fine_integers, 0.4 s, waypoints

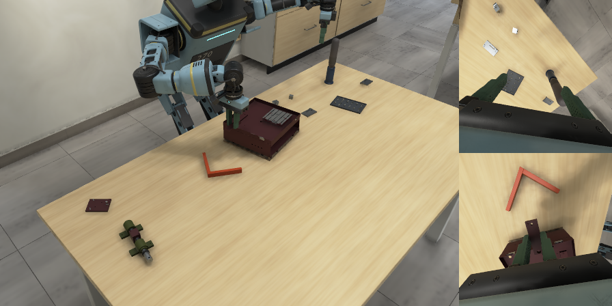R 546 -291 920, 0 -1 -100, -99 -12 0, 21. L 450 388 1046, 0 0 -100, -50 87 0, 110. Base. Camera 1438 -1164 1768, -57 54 -62, 69 72 0
54609,-29064,92006,23486,-20721,77,2067,44986,38794,104576,8119,-30317,2,11000,0,0,0

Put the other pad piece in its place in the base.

54103,-15899,90445,24122,-20034,129,19,44987,38822,104561,8117,-30319,13,11000,1,0,0
